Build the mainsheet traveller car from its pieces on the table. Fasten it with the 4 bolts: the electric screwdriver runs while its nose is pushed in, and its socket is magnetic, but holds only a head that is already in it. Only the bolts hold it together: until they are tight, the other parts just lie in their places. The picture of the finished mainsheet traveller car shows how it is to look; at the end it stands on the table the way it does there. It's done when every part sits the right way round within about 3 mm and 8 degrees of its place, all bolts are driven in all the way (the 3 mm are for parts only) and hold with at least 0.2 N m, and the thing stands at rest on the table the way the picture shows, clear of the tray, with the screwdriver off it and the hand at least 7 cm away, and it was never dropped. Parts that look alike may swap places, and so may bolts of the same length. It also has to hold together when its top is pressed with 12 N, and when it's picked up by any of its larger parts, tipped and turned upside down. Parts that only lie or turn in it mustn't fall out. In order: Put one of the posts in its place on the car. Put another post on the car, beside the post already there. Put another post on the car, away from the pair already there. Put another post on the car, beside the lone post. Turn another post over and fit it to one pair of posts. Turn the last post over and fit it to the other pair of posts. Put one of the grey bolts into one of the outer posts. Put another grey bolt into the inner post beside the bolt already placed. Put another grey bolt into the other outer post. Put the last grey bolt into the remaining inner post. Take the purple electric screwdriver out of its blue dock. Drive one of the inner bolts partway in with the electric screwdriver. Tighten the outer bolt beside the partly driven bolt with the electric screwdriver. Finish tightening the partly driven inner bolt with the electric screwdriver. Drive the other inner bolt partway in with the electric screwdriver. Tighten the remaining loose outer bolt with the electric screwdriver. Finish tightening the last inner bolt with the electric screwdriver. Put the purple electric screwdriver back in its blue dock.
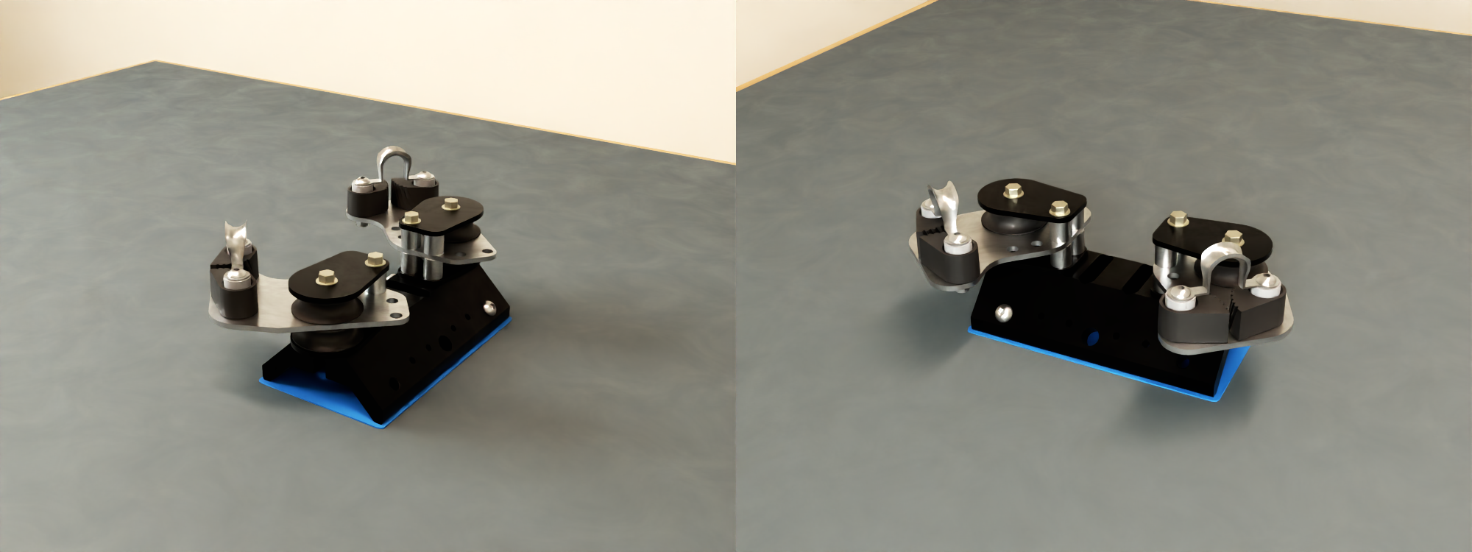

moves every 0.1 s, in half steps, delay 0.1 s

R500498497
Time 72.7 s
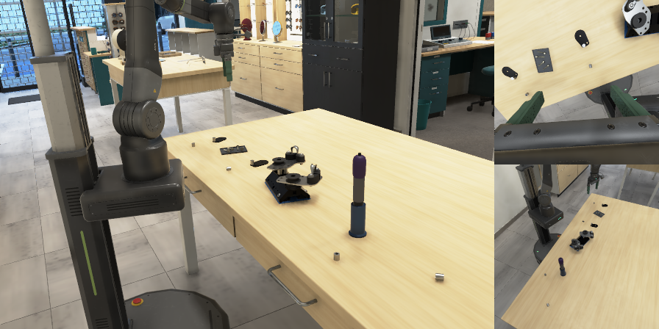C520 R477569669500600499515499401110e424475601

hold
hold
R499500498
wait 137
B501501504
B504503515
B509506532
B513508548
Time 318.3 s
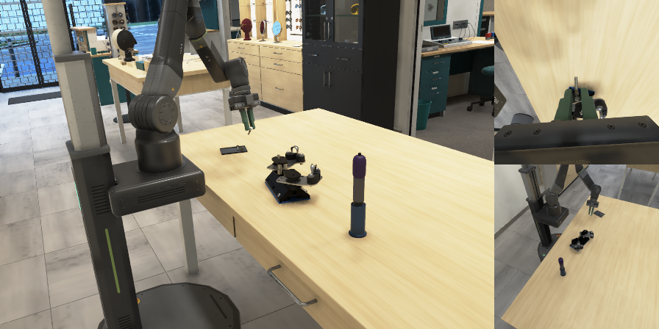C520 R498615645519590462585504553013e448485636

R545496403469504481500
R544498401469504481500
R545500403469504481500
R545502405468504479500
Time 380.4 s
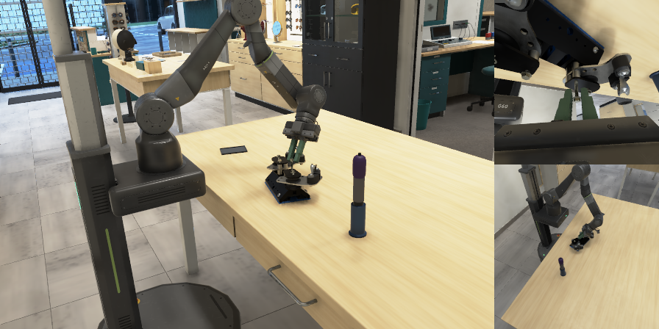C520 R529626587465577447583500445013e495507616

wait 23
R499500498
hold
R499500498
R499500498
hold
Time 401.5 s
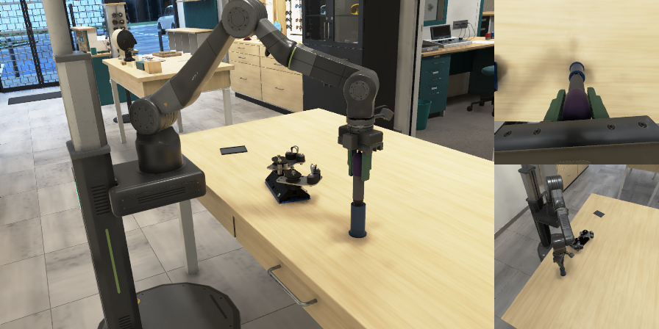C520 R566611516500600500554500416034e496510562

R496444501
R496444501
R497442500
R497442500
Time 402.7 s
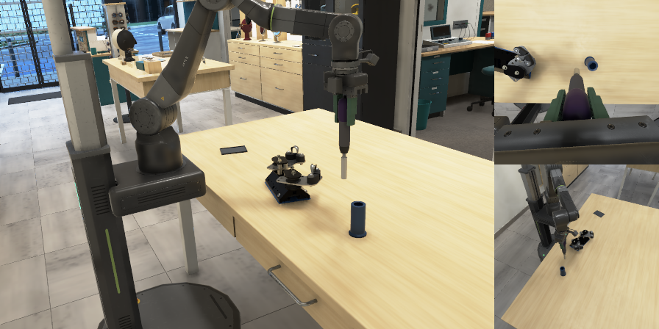C520 R556579534500600500554500416034e476489576

R447488591
R450492591
R451496593
R451498593
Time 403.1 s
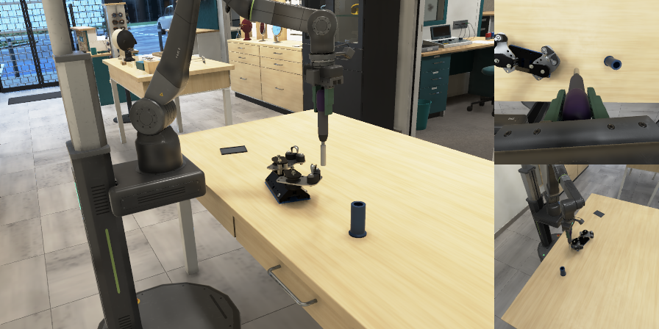C520 R545578554500600500554500416034e464482586

R451502593
R452508590
R454516586
R458522575
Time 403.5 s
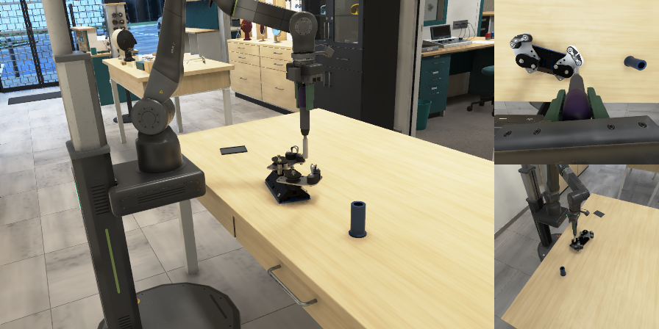C520 R535580574500600500554499416034e454477593

R465530559
R474532541
R486526521
R493516508
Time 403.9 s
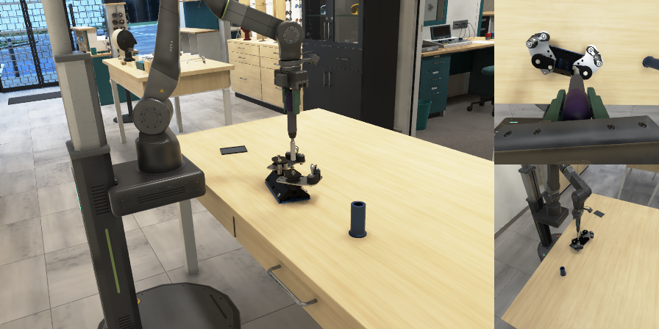C520 R529586585500600500554500416034e452477595

R497508503
R497500500
hold
hold
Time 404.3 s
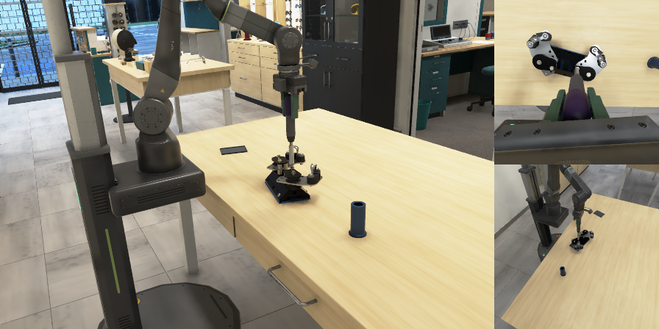C520 R528589586500600500554500416034e453477596

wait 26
R498498501
R498504501
R500512500
R500510500
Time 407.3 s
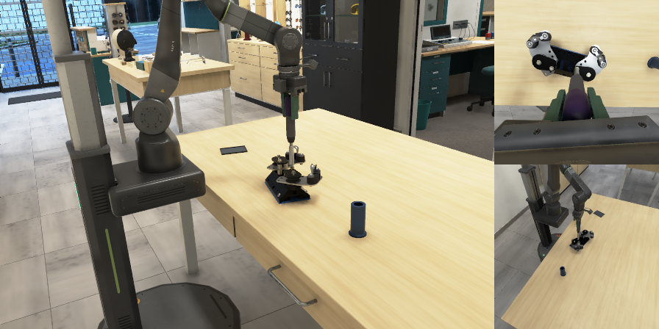C520 R529590586500600500554500416034e454478596

R499504498
R497502500
R497502500
R497504500
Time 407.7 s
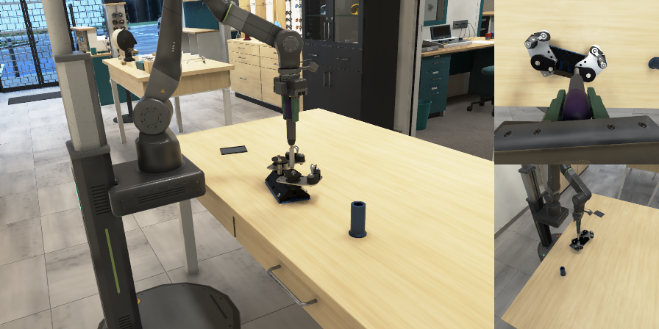C520 R529591586500600500554500416034e455478596

R497506500
hold
R497504500
hold
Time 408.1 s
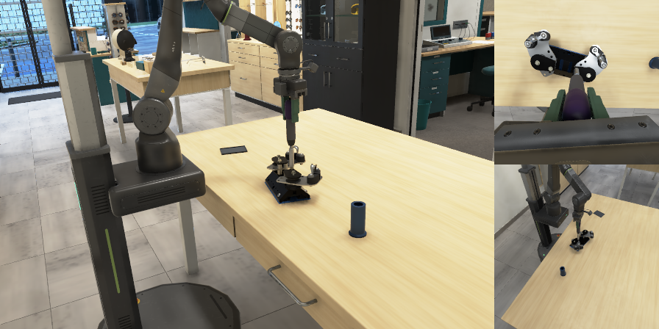C520 R528592586500600500554500416034e455478596

hold
R497504500
R497506500
hold
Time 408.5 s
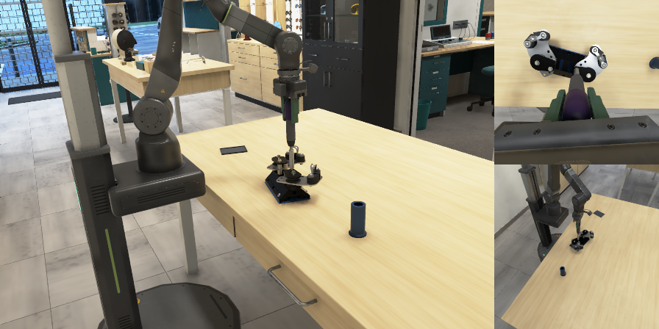C520 R528593586500600500554500416034e455478596

R498498501
hold
hold
hold
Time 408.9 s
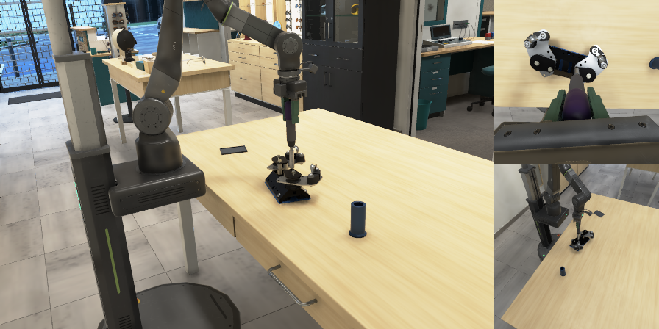C520 R528593586500600500554500416034e455478596

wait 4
R497500500
R497504500
R497508500
R500508500
R500506500
hold
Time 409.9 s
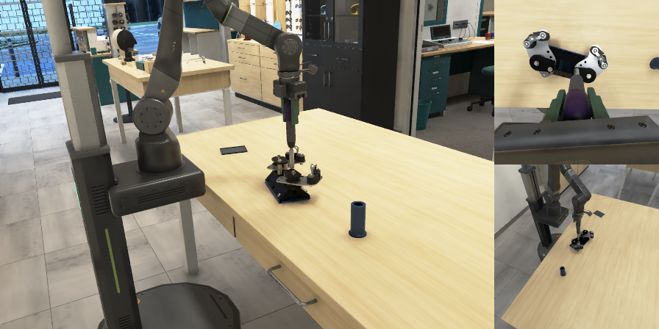C520 R528593586500600500554500416034e456478596

R497506500
hold
R498506501
hold
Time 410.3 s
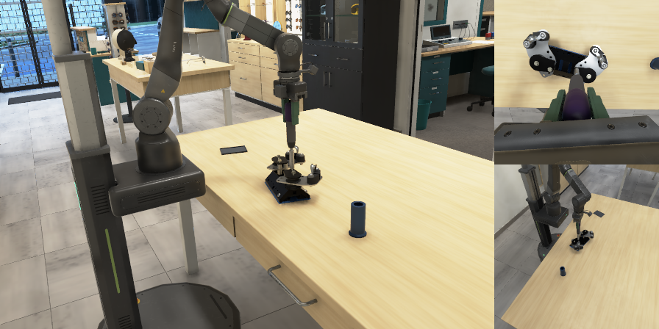C520 R528593586500600500554500416034e456478596

hold
hold
hold
hold
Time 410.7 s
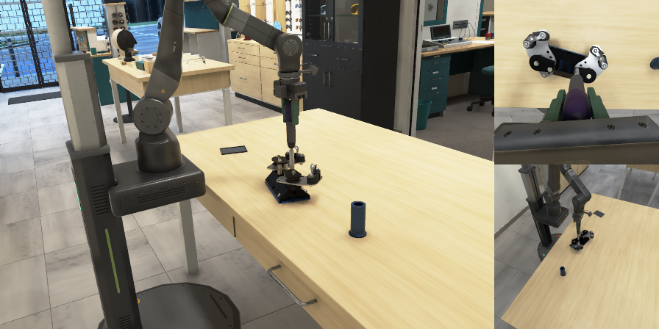C520 R528594586500600500554500416034e456478596

hold
hold
hold
hold
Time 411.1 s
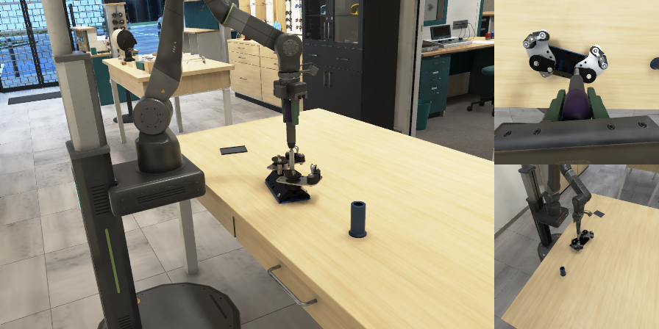C520 R528594586500600500554500416034e456478596

hold
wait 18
R497498500
R497488500
R498476494
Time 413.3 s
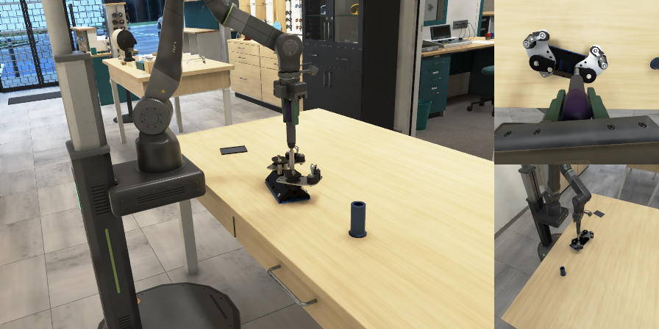C520 R528593586500600500554500416034e455478596

R499460486
R498464468
R501482453
R501500453
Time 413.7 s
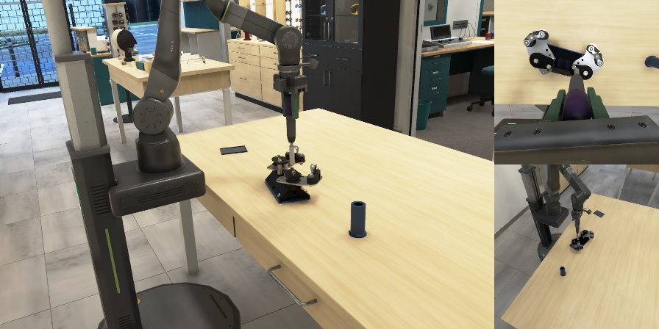C520 R528587581500600500554500416034e453477593

R500510472
R500508490
R496502498
R496498501
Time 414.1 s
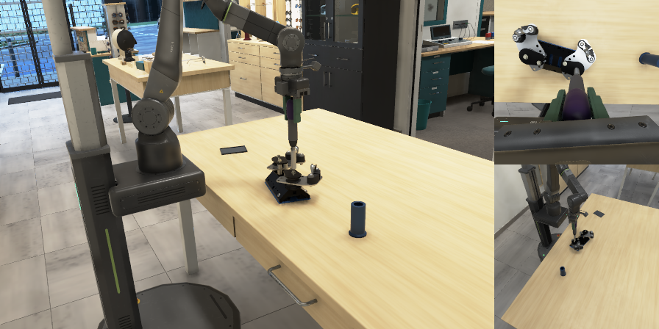C520 R529589575500600500554500416034e455478592

hold
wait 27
R497498500
R497504500
R499508498
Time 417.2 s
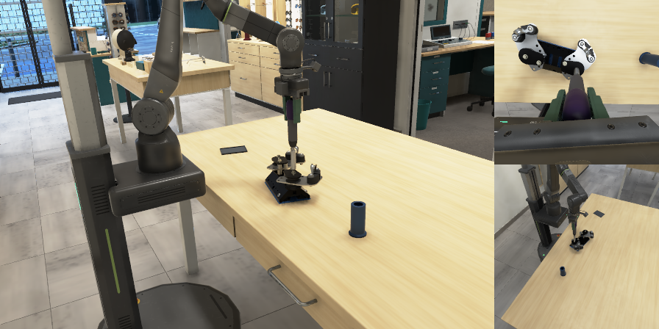C520 R529590575500600500554500416034e455478592

R499506498
R497504500
R496502501
R496504501
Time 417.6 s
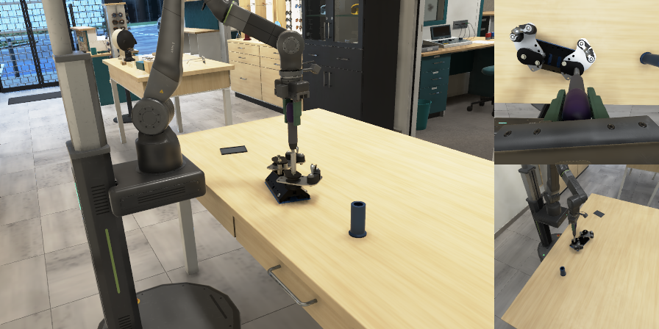C520 R529591575500600500554500416034e456478592

hold
R498504501
R498504501
R497504500
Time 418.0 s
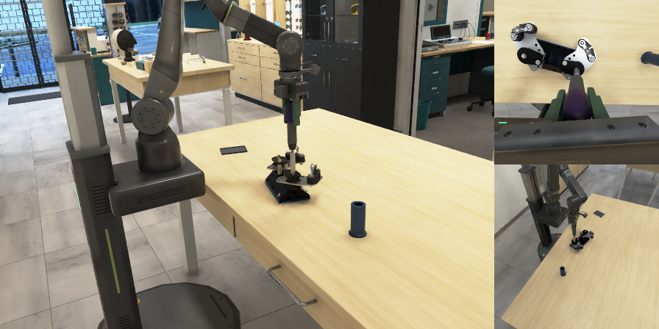C520 R528591575500600500554500416034e456478592

hold
R497504500
hold
hold
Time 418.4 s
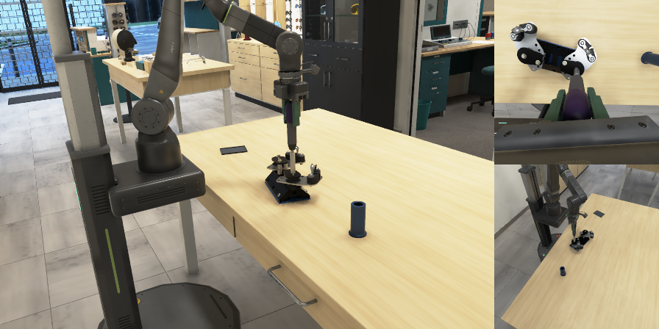C520 R528592575500600500554500416034e456478592

hold
hold
hold
hold
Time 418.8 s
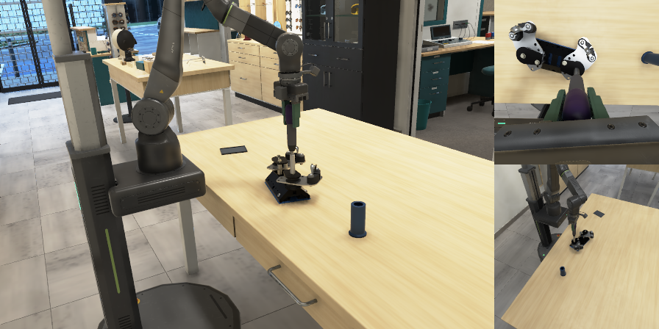C520 R528593575500600500554500416034e456478592

hold
hold
hold
hold
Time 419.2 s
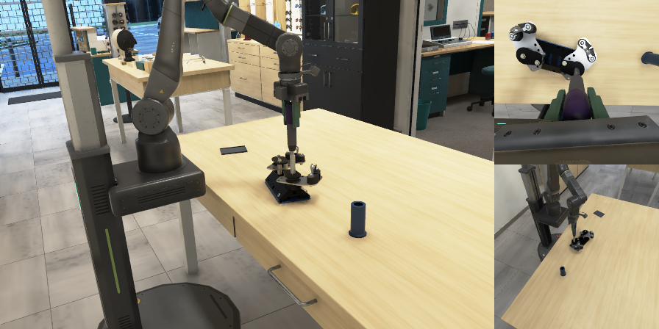C520 R528593575500600500554500416034e456478592

hold
R498498501
R498502501
R497506503
